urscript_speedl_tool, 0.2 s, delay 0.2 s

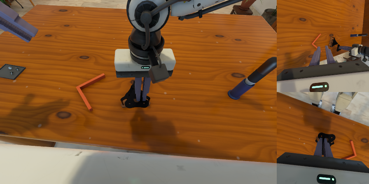R 9 345 209, -3 100 -2, -100 -3 -6, 7. L -292 192 311, 53 85 8, 85 -53 -2, 22. Base. Head 4 57. Camera 453, 0 84 55, 100 0 0

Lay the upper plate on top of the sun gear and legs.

speedl(in_tool([-0.083, -0.001, 0.024, 0.00, 0.00, 0.00]), a=5) # right
rq_move(255) # right
speedl(in_tool([0.000, 0.000, 0.000, 0.00, 0.00, 0.00]), a=5) # left
rq_move(212) # left
set_base([0.000, 0.000, 0.00])
set_head([0.00, 0.00])
